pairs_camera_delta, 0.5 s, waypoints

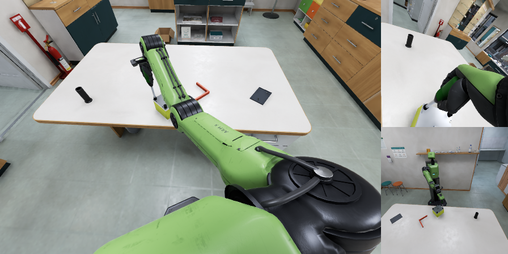R -208 -243 695, 0 56 83, -58 -68 45, 28, tips 14 24 124, 23 67 126, 5 67 125, -10 43 56. Base. Head -22 56. Camera 1435, 0 -56 -83

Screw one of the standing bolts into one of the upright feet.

position x=+0 y=-1 z=-1 rotation rx=-0.3 ry=+0.3 rz=-0.1 grip=-15 thumb thumb_x=+3 thumb_y=+32 thumb_z=-12 index index_x=-2 index_y=-17 index_z=-5 middle middle_x=+1 middle_y=-15 middle_z=-6 ring ring_x=+0 ring_y=+0 ring_z=+0 | base forward=+0 left=+0 turn_left=+0.0 | head pan=+0.0 tilt=-0.2
